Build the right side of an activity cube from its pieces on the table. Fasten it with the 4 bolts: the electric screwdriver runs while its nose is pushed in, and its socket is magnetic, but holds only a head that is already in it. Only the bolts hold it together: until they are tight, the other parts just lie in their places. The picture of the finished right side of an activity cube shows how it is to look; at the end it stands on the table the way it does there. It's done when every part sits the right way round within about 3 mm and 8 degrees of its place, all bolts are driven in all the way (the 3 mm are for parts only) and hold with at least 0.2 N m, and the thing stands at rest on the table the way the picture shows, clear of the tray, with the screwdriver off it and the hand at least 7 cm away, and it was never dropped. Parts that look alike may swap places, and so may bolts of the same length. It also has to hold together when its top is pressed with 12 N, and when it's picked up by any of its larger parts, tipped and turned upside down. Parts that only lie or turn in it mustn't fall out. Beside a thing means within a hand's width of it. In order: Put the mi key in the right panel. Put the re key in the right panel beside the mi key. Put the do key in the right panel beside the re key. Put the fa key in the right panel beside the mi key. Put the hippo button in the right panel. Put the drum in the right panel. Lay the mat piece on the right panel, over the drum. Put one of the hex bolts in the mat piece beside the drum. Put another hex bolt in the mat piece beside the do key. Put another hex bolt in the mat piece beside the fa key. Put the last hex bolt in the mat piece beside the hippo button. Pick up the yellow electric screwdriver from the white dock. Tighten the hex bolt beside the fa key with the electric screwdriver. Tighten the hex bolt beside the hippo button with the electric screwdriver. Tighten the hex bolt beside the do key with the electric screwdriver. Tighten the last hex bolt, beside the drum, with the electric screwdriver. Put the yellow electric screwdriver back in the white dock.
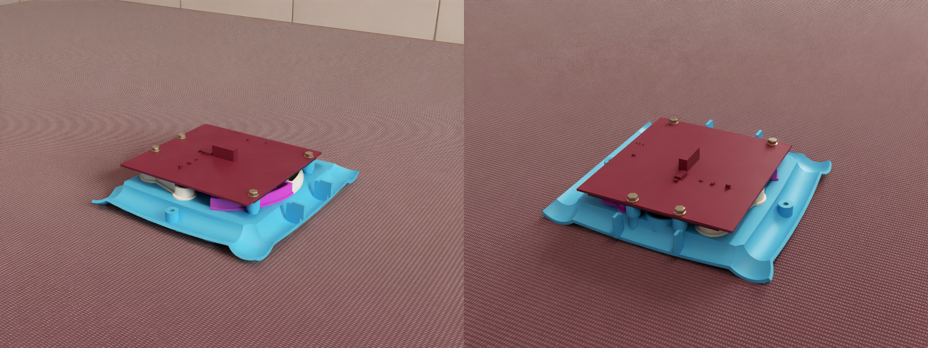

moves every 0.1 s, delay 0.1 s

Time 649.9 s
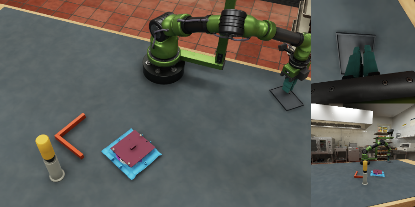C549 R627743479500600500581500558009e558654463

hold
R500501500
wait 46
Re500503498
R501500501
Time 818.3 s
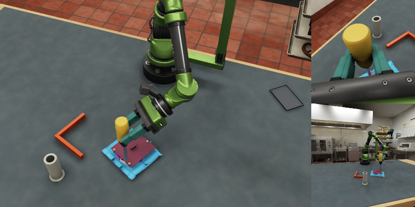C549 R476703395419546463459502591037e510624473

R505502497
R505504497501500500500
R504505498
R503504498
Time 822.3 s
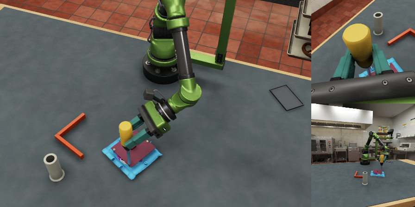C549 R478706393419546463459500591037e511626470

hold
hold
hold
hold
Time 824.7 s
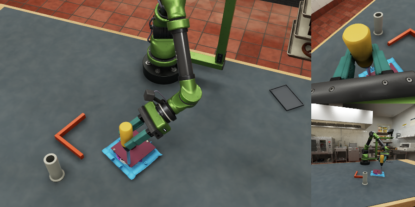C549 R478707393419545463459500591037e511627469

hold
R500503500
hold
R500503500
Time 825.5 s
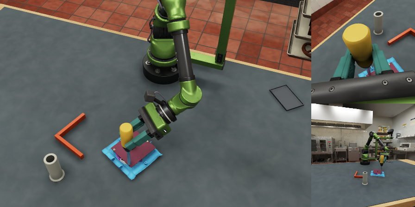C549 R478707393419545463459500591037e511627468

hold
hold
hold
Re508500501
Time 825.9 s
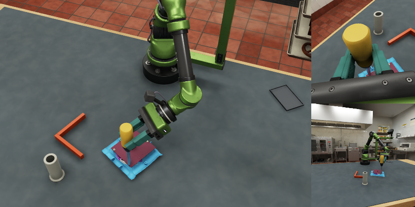C549 R478707393419545463459500591037e511627468

hold
R500503500
R500504500
hold
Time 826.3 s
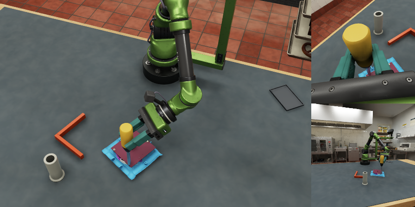C549 R478708393419545463459500591037e514627469

hold
R500504500
hold
hold
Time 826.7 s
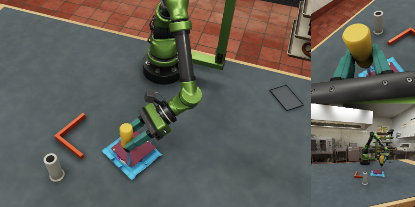C549 R478708393419545463459500591037e514627468

hold
hold
hold
hold
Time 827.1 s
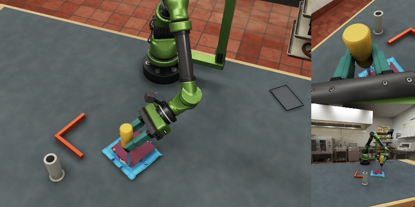C549 R478708393419545463459500591037e514627468

hold
R500504500
R500505500
R500506501
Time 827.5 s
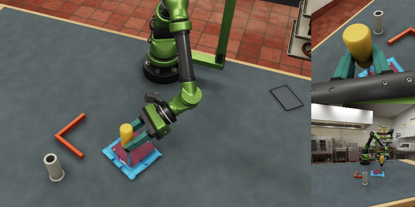C549 R478708393419545463459500591037e514627468

hold
R500506500
R500507500
hold
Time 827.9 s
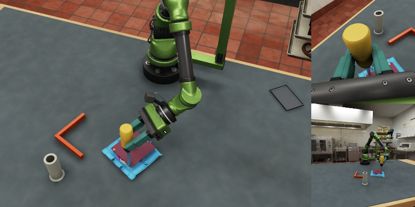C549 R478708393418545463459500591037e514627468

hold
hold
hold
hold
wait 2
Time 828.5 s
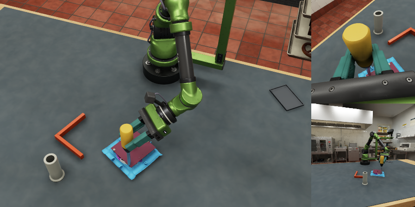C549 R478708393418544463459500591037e514628468

R500508501
hold
hold
hold
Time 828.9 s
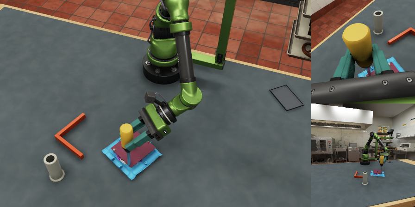C549 R478708393418544463459500591037e514627468

hold
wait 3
R499507500
hold
hold
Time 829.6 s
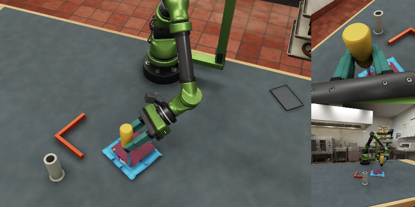C549 R478708393418545463459500591037e514628468

hold
hold
hold
hold
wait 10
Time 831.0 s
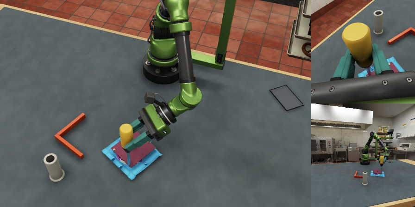C549 R478709393418545463459500591037e514628468

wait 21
R500505501
R501503501
R502502503499500500500
R503500507496500500500
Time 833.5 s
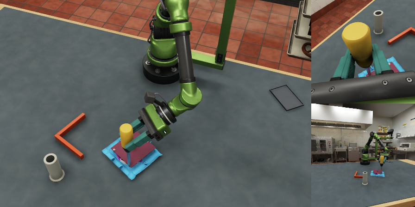C549 R478709393418544463459500591037e514628468

R504500512492500501500
R506501516488500503500
R507503518486500503500
R507505519486500503500
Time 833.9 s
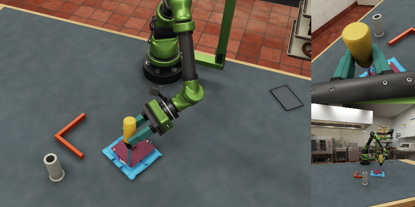C549 R480708399416533456458513590037e516627469

R507506519486500503500
R507506518486500503500
R506504515488500502500
R504500511491500501500
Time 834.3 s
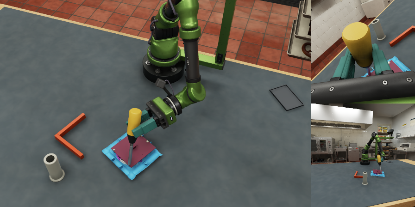C549 R483710406415516450456530585037e521629467

R503496506494500501500
R501494502
R500494502501501500500
R500495504504501499500
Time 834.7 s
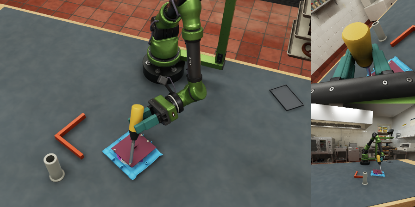C549 R484708408415512449456535583037e523630466

R500494508508500498500
R500493514513500496500
R501492519517500494500
R502491522520500493500
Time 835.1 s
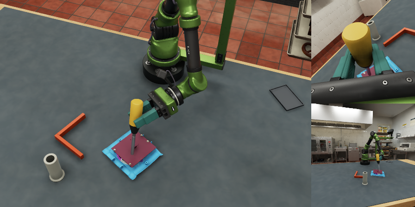C549 R484706413415524452458524587037e520625473

R502492521519500494500
R502494518516500495500
R502497513512500496500
R501498508508500497500
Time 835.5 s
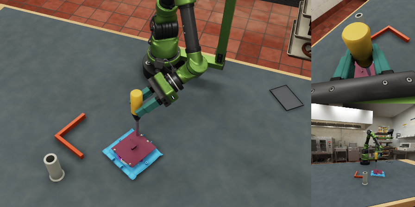C549 R485703421418543461459504591037e515618488

R501499504
R500500501501500500500
hold
R500499500
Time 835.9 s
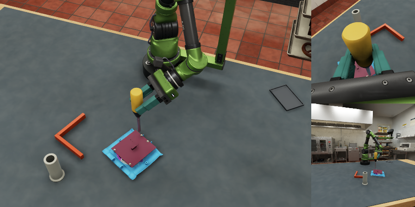C549 R485703423419547464459500591037e514617492

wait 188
R501500499
R502501498
R503502497
R504502496
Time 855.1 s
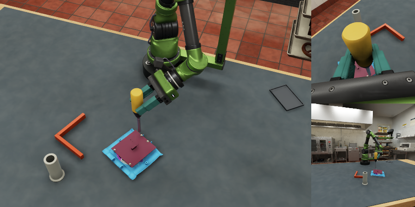C549 R485703422419547464459500591037e514618491

R503503496
R502504496
R501504498
R500503500
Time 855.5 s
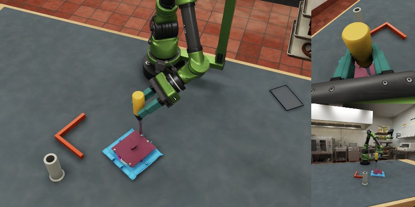C549 R486705421419547464459500591037e515618488

hold
hold
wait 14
R501500501
hold
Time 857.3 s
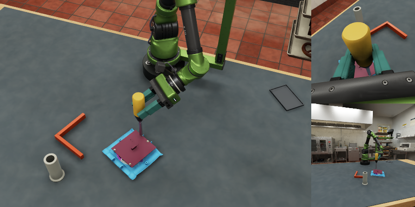C549 R486706421419547464459500591037e515619487

R501499500
hold
hold
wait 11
R500501500
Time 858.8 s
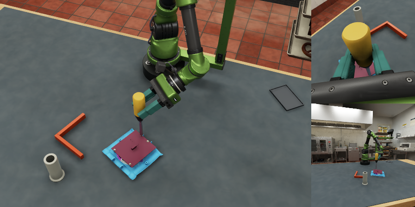C549 R487706421419547464459500591037e515619487

R500503499
R500503499
hold
hold
hold
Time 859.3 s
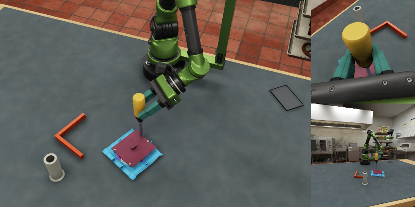C549 R487707421419546464459500591037e516619486

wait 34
R500502500
R500503500
hold
R500503500
hold
R500503500
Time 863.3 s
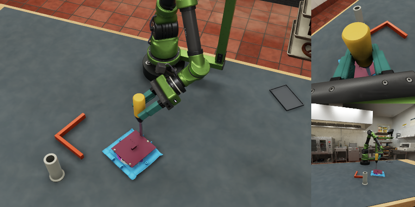C549 R487707421419546464459500591037e516619486

R500503500
R500503500
R500503500
hold
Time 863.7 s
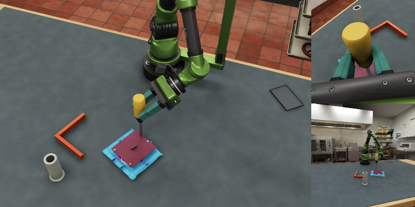C549 R487707421419546464459500591037e516619486

R500503500
hold
R500503500
hold
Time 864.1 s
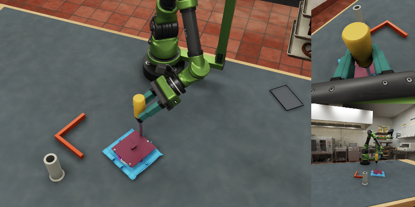C549 R487708421419546464459500591037e516619485

hold
hold
hold
R500503500
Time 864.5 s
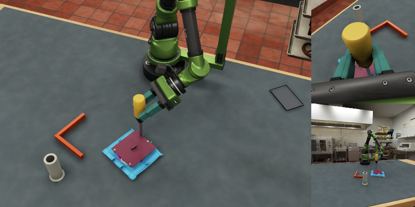C549 R487708421419546464459500591037e516619485

hold
R500503500
R500503500
R500504500
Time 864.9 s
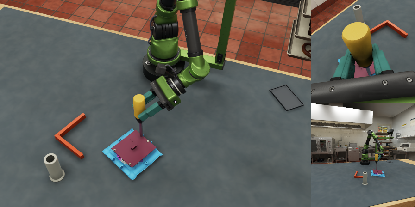C549 R487708421419546464459500591037e516619485

hold
hold
hold
hold
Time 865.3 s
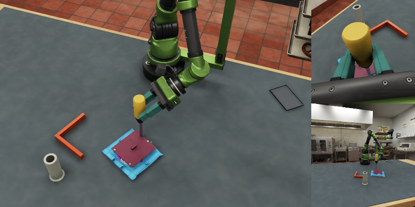C549 R487708421419546464459500591037e516619485

hold
hold
hold
hold
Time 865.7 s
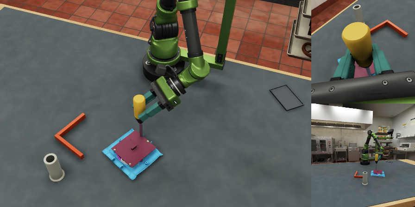C549 R487708421419546464459500591037e516619485

R500503500
R500504500
R500505500
hold
